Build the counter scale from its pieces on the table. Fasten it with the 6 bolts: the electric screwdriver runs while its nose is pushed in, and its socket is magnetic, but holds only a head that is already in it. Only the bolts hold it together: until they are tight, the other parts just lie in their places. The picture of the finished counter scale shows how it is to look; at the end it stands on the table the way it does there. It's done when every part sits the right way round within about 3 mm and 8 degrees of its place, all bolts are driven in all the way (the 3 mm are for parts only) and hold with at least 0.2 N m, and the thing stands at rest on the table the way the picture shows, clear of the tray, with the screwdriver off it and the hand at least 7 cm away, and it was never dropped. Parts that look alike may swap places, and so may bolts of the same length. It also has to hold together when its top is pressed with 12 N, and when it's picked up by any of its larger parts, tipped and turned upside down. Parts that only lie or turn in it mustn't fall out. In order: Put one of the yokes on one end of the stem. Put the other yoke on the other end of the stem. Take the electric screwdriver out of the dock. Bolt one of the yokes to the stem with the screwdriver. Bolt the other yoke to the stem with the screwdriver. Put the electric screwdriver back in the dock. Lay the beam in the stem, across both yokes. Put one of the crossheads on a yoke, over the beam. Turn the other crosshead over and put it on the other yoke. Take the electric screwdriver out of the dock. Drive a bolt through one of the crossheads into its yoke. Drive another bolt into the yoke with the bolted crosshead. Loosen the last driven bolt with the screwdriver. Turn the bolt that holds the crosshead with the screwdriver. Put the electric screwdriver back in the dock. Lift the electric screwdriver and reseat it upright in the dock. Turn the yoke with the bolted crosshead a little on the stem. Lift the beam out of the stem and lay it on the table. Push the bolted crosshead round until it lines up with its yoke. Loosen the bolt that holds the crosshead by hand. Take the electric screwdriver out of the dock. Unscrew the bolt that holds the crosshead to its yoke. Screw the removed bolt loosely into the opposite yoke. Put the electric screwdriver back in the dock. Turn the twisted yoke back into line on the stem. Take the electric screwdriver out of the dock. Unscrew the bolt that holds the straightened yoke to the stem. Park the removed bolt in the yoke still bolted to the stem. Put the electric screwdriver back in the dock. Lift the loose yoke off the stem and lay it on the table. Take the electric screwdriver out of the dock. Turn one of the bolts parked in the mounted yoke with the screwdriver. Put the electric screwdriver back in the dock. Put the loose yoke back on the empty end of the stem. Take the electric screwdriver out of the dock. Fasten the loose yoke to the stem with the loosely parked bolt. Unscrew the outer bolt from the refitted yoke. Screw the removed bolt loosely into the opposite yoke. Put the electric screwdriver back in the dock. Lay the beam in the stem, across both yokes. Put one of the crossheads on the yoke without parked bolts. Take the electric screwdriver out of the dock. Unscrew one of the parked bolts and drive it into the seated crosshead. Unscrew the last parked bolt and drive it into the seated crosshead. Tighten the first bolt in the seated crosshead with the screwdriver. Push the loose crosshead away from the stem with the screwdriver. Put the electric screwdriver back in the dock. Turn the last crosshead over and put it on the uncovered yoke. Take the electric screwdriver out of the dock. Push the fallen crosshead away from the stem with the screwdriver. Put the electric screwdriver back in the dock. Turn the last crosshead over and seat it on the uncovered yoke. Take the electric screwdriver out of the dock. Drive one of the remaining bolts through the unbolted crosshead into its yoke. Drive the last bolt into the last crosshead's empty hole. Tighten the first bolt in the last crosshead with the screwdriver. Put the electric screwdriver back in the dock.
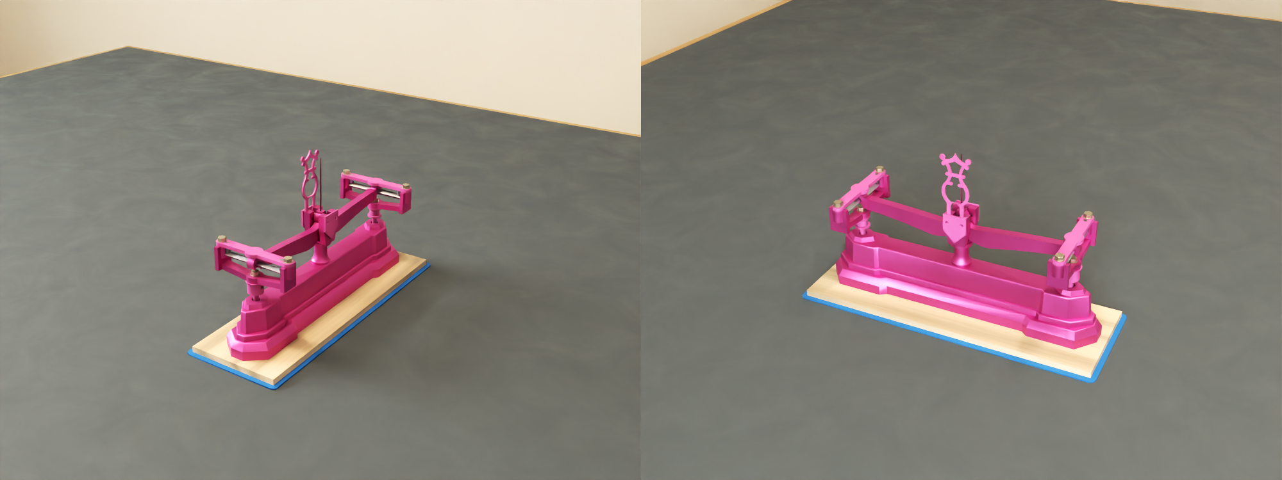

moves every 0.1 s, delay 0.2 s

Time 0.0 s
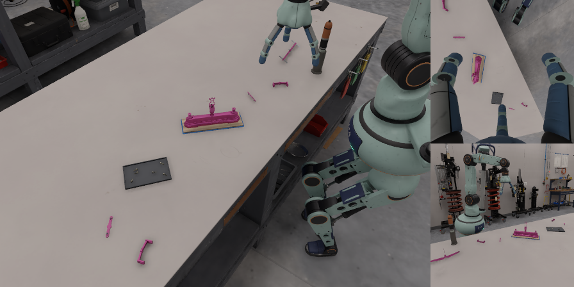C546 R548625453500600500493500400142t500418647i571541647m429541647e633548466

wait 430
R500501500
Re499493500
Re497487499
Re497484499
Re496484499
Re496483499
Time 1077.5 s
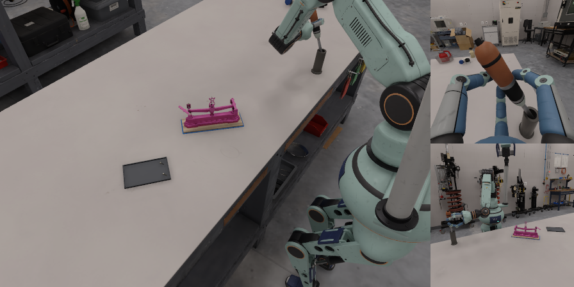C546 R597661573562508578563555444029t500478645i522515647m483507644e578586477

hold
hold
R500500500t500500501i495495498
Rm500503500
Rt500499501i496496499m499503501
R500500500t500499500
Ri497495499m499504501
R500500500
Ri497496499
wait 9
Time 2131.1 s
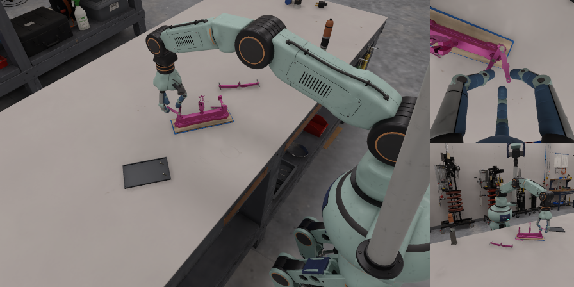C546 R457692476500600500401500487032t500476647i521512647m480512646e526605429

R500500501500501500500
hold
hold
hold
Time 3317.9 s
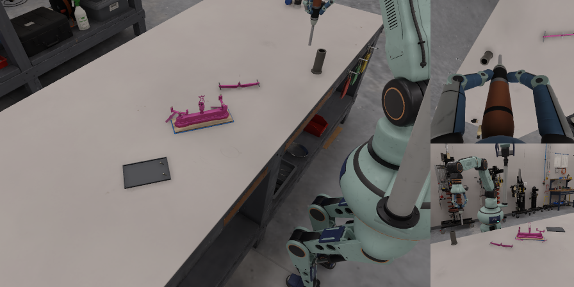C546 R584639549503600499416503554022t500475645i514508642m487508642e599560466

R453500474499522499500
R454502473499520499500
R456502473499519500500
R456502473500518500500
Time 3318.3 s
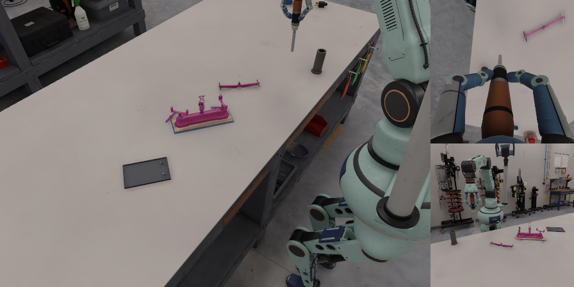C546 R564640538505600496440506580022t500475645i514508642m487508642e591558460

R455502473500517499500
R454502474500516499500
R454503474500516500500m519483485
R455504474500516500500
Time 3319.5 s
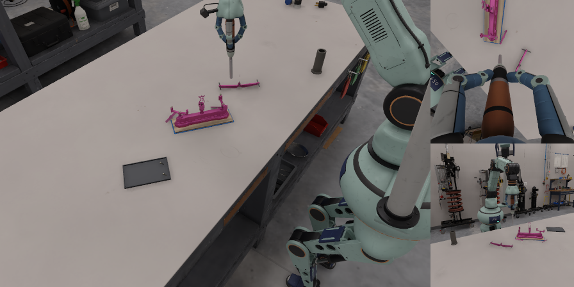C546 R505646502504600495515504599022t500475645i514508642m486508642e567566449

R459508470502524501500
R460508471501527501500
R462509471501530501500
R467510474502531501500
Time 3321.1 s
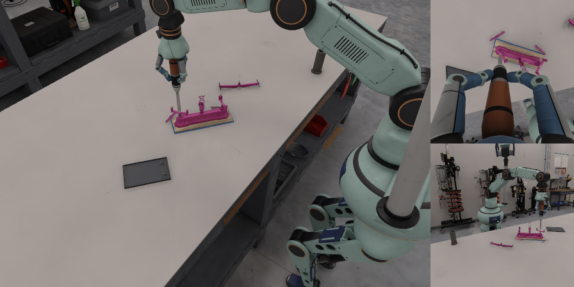C546 R466660471502600500600498507022t500475645i514508642m486508642e545585439

hold
hold
hold
Rm518483486
hold
hold
hold
hold
Ri480481483
hold
hold
hold
hold
hold
hold
Rm517483486
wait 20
Ri481480483
hold
hold
hold
R500500500
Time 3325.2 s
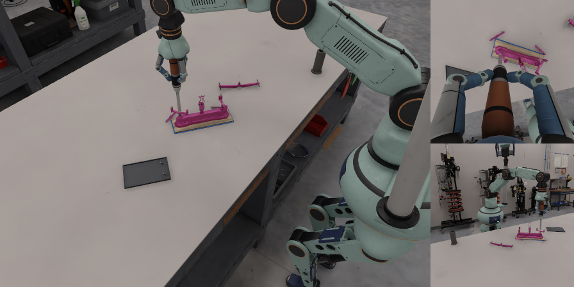C546 R466660472502600500600498507022t500475645i514508642m486508642e545585439

R500501501
R500502501
R499502500
R499503500
R500503500
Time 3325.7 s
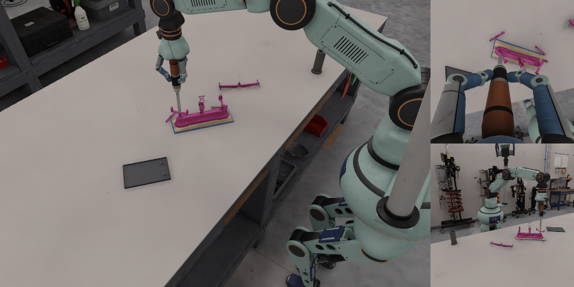C546 R466661472502600500600498507022t500475645i514508642m486508642e545585440

R501503501
R500499500
Rt500528484
Rt500529483
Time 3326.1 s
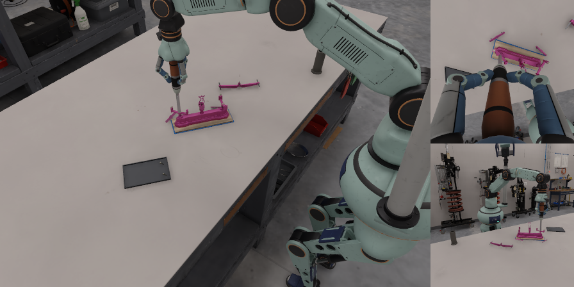C546 R466662472502600500600498507022t500475645i514508642m486508642e545586440

hold
hold
hold
hold
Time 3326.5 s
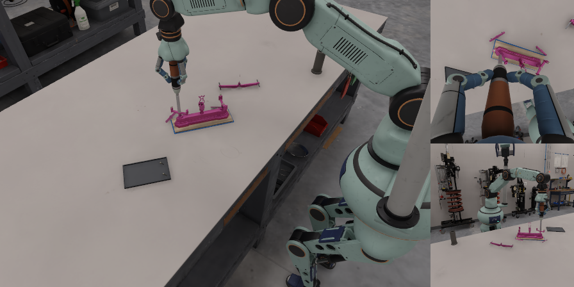C546 R466662472502600500600498507022t500475645i514508642m486508642e545586440

hold
Rm516483486
hold
hold
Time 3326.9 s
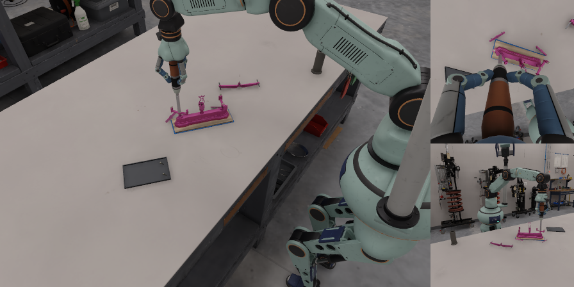C546 R466662472502600500600498507022t500475645i514508642m486508642e545586440

hold
hold
hold
hold
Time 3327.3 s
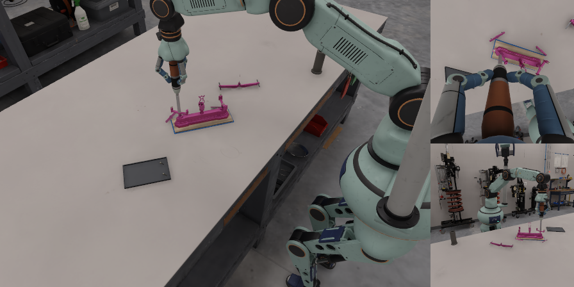C546 R466662472502600500600498507022t500475645i514508642m486508642e545586440

hold
hold
hold
hold
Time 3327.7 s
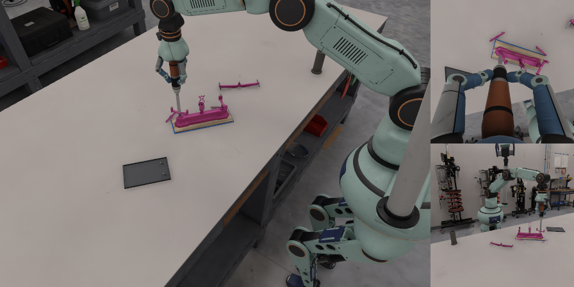C546 R466662472502600500600498507022t500475645i514508642m486508642e545586440

hold
hold
hold
hold
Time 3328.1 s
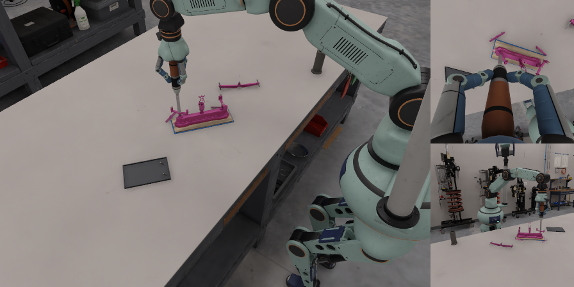C546 R466662472502600500600498507022t500475645i514508642m486508642e545586440

hold
hold
hold
hold
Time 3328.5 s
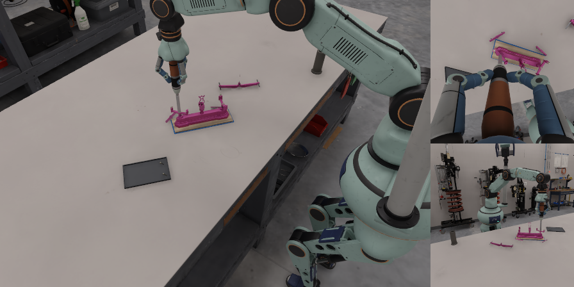C546 R466662472502600500600498507022t500475645i514508642m486508642e545586440

R501498500
R501497500
R501498501
hold
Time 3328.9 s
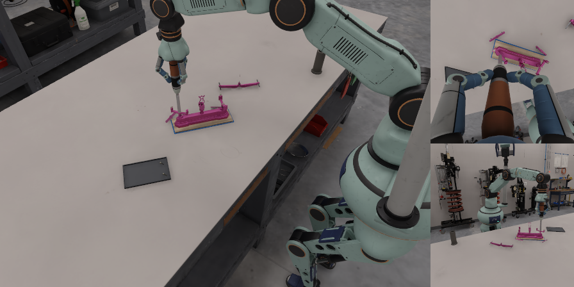C546 R466661472502600500600498507022t500475645i514508642m486508642e545585440

R501500500
R500501499
R500502500
R500502500
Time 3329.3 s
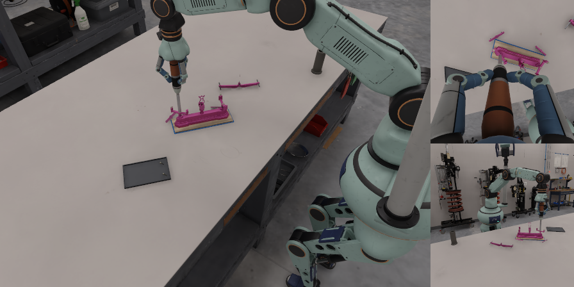C546 R466662472502600500600498507022t500475645i514508642m486508642e545585440

R500502500
R500499500t500528484m516483487
hold
Rt500529483
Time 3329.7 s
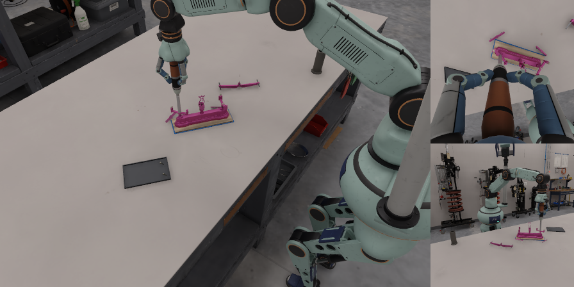C546 R466662472502600500600498507022t500475645i514508642m486508642e545585440

hold
hold
hold
hold
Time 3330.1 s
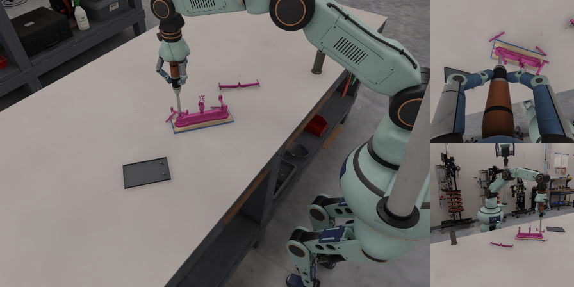C546 R466662472502600500600498507022t500475645i514508642m486508642e545586440

hold
hold
Rt500529484
hold
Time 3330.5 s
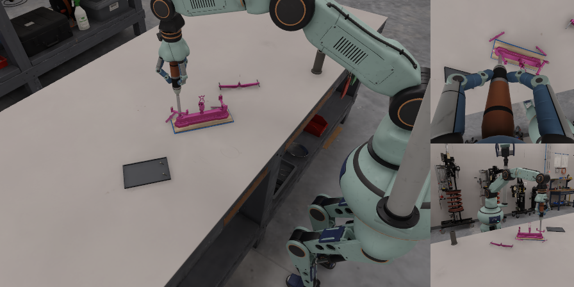C546 R466662472502600500600498507022t500475645i514508642m486508642e545586440

hold
hold
hold
hold
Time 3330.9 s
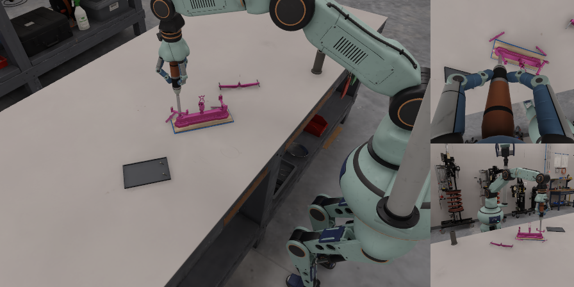C546 R466662472502600500600498507022t500475645i514508642m486508642e545586440

hold
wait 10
R500499500500494500500
R500499500500486500500
R500500501501474500500
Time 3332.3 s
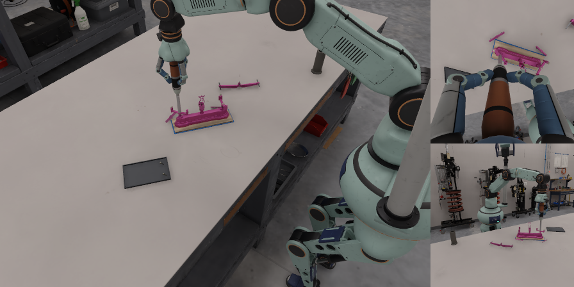C546 R466662472502600500600498508022t500475645i514508642m486508642e545586440

R500500502500463500500
R499500502500457500500t500528484
R499500501500456500500
R499500501500456500500t500529484i482480484
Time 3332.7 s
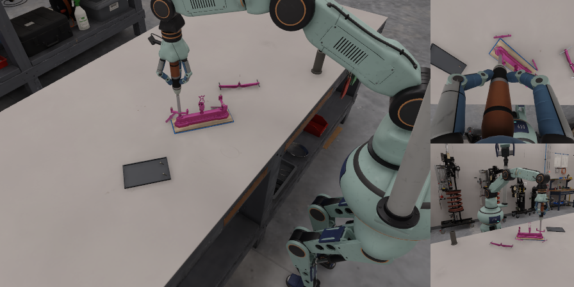C546 R466662473501600501581498558022t500475645i514508642m486508642e545586440

R498500501500456500500t500529483m515483487
R498500501500456500500
R498500500500456500500
R498500500500456500500
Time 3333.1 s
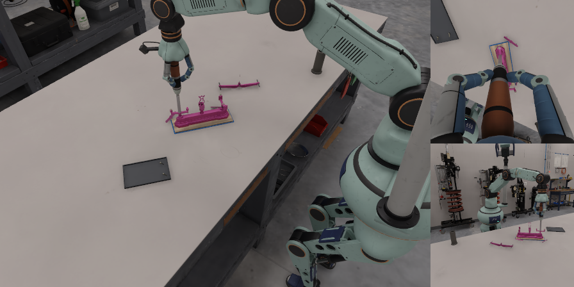C546 R465662473500600502527498596022t500475645i514508642m486508642e545586440

R498500500500456500500
R498500500500456500500
R498500499500456500500
R499500499500456500500t500528484
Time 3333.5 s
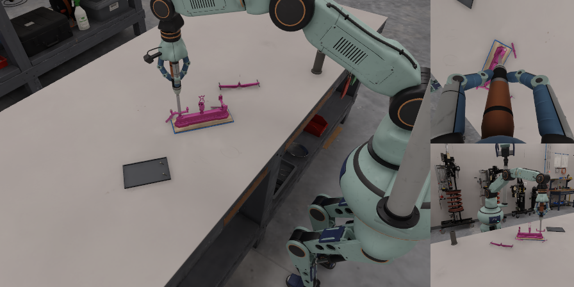C546 R464662473499600502468498595022t500475645i514508642m486508642e545586440

R499500499500456500500
R499500498500456500500t500529483
R499500498500456499500
R499500498500456499500
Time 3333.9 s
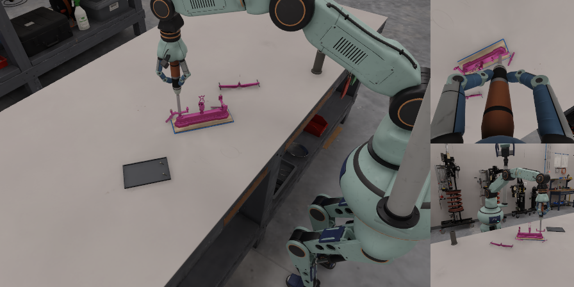C546 R464662473498600501411498547022t500475645i514508642m486508642e545586440

R500500498500455500500
R501500498500455500500
R501500498500456499500t500528484
R500500498500456499500t500529483
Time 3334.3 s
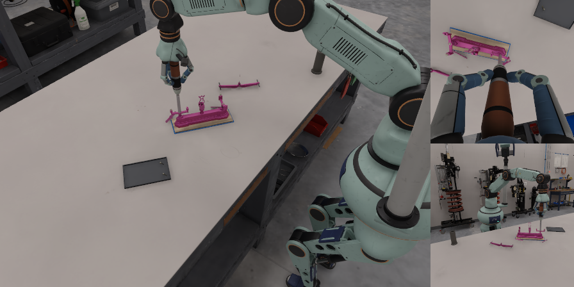C546 R463662472498600500401498489022t500475644i514508642m486508642e544586440

R501500498500456500500
R502500498500455500500
R502500498500455499500t500528484
R502500498500456499500
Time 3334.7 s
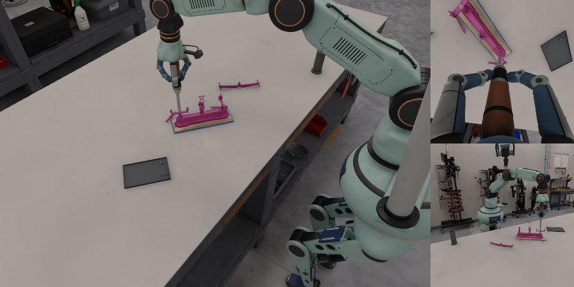C546 R464662471499600498436498423022t500475644i514508642m486508642e545586440

R502500499500456500500
R503500500500456500500
R502500500500456500500
R501500500500463500500
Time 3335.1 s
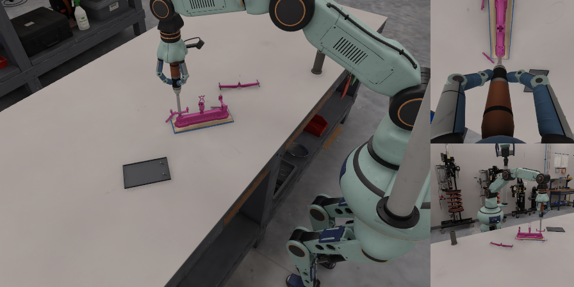C546 R465662470500600498498498400022t500475645i514508642m486507642e545586440

R501500500500473499500
R501500500500485499500
R501500500500494500500
hold
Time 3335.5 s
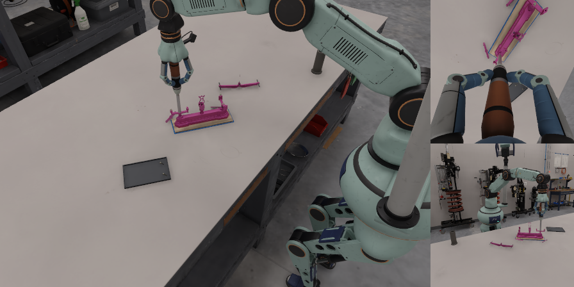C546 R465662471501600498538498408022t500475645i514508642m486507642e544586440

hold
Rm516484487
hold
hold
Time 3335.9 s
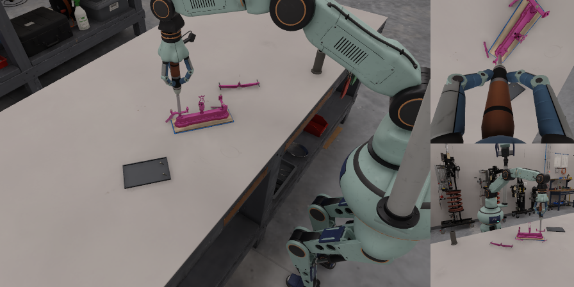C546 R465662471501600498541498409022t500475645i514508642m486507642e545585440

hold
Ri482479484
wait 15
Rm515484487
hold
hold
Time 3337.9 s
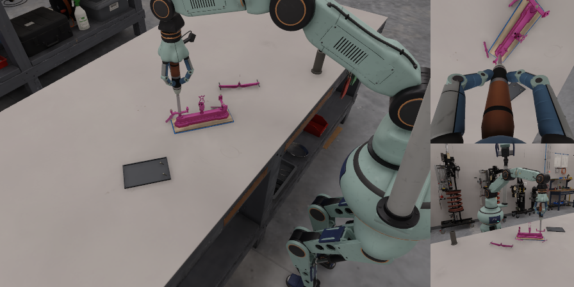C546 R465662471501600498540498409022t500475645i514507642m486507642e545585440

hold
R500499500
R500498500
R500495500
R500491500i482479483
R500488500500503500500
R499489500501508500500
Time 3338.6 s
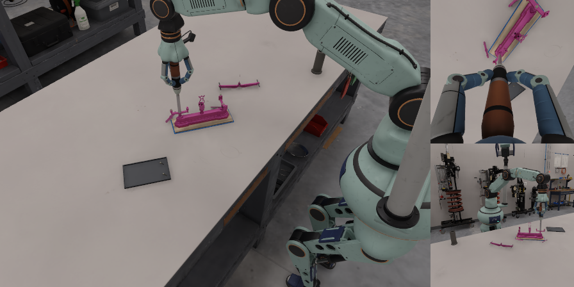C546 R465661471501600498540498409022t500475645i514507643m486507642e545585440

R498490500501514500500
R498493499500520500500
R499496499500526500500
R498498499500530500500
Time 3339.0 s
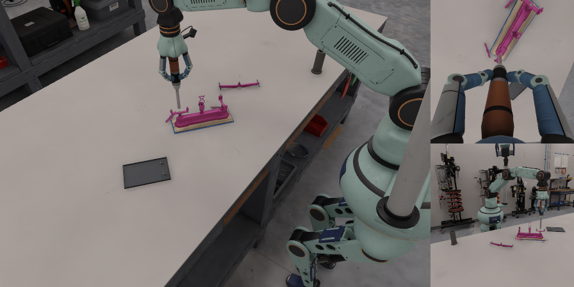C546 R465657471501600499525499403022t500475645i514507643m486507642e545585439

R498500499500532500500
R499501499500533500500
R499500500500533500500
R499499500500533500500
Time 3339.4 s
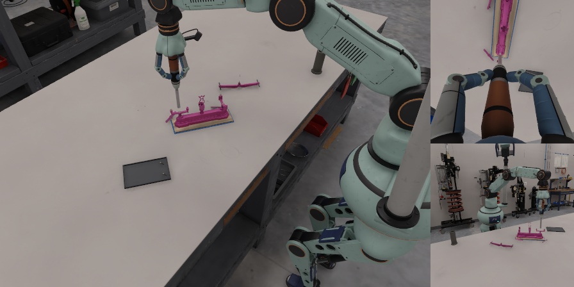C546 R464657470500600499486499401022t500475645i514507643m486507642e544585439

R499500501500533500500
R499500501501532500500
R499500501500533500500
R499500501500533500500
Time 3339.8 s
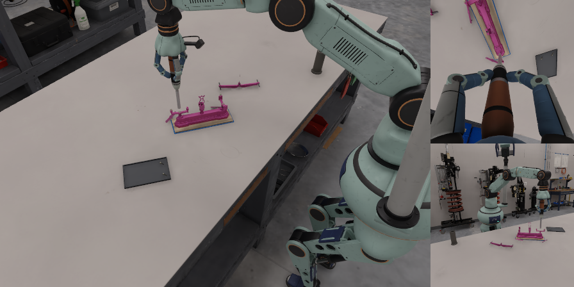C546 R463657470500600499435499424022t500475645i514507643m486507642e544586439

R499501502500533500500
R499500502500533500500
R500499502500533500500
R500499501500532501500
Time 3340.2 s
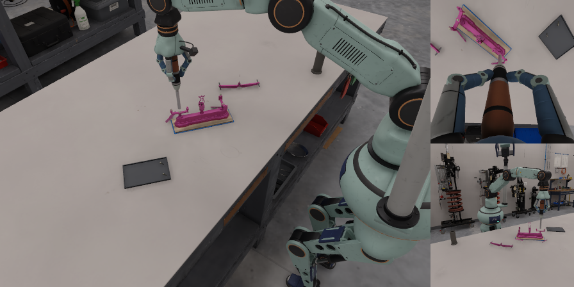C546 R463658471500600499406500466022t500475645i514507643m486507642e544587439

R500499501500533501500
R500499502500533500500
R501500502500533500500
R501500502500533500500
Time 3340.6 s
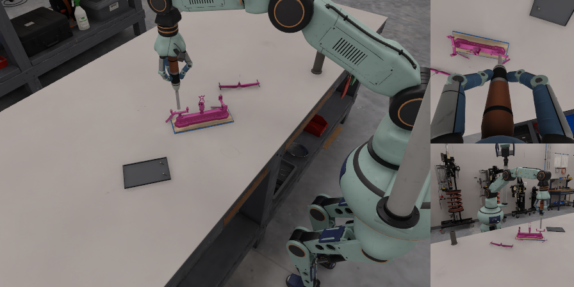C546 R463657472499600500401499516022t500475645i514507643m486507642e544587440

R501499502500533500500
R501500502500532500500
R501499501500532500500
R502499501499533500500
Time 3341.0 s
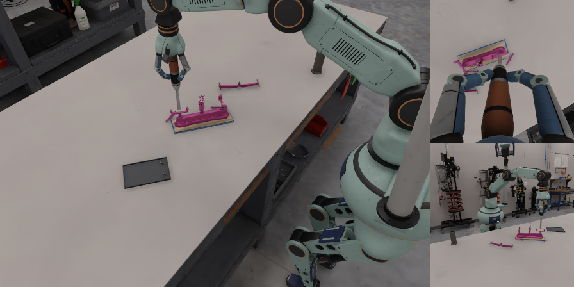C546 R463658473499600501421499562022t500475645i514507643m486507642e544587440

R502499501499533500500
R502500501500532500500
R502500501500533500500
R503500501500533500500
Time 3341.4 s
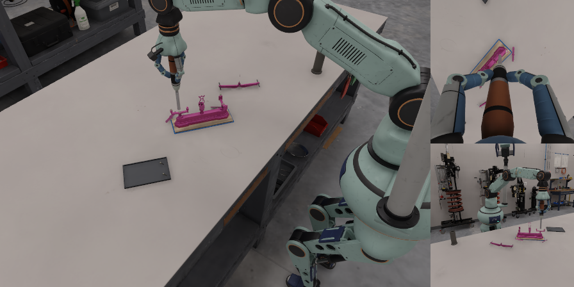C546 R464658473500600500460500592022t500475645i514507643m486507642e544587440

R503500500500533500500
R502500500500533500500
R502500499500532500500
R502500499500533500500
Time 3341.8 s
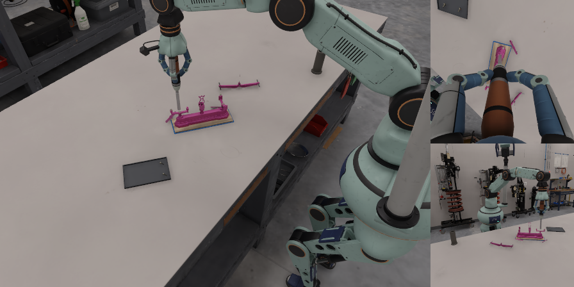C546 R465658473500600500504500600022t500475645i514507643m486507642e545586440

R502500499500533500500
R502500499500532500500
R501500499500533500500
R501499498501533500500
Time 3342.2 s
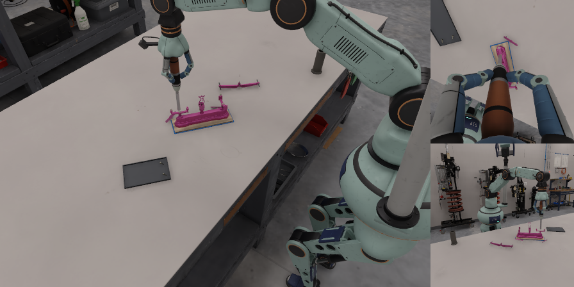C546 R466659473501600500557499582022t500475645i514507643m486507642e545585440

R501500498501533500500
R501499498500532500500
R501500498500530500500
R500500498500526500500
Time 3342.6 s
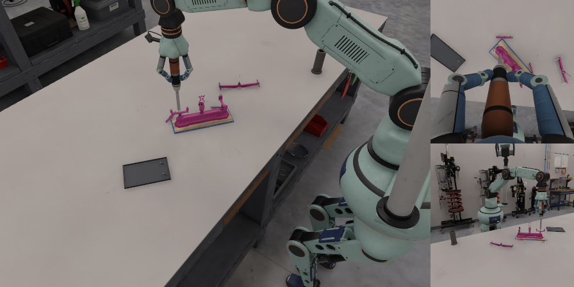C546 R466659472501600501587499550022t500475645i514507643m486507642e545584439

R500499498500520500500m515484488
R501499499500513500500
R501499499500507500500
hold
